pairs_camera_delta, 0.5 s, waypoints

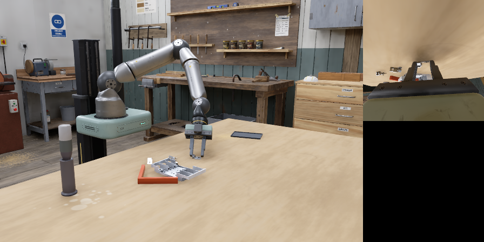R 62 132 1305, -11 88 -45, 99 4 -16, 33. Base. Camera 430, 0 -98 -22

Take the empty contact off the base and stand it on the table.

position x=+0 y=+0 z=-1 grip=+15 | base forward=+0 left=+0 turn_left=+0.0
